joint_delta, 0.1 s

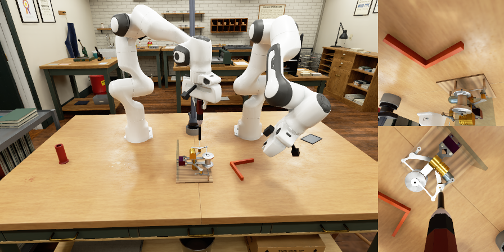R joints 21 -10 27 128 5 62 90, 384 14 337, -1 -1 -100, -71 -71 1, 29. L joints -8 11 8 124 25 72 48, 526 283 203, -40 -43 -81, 84 -52 -14, 14. Camera 1300 -54 674, -90 2 -43, 2 100 -1

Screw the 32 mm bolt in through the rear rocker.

R500499500499500500500471 L508464490526443429521500
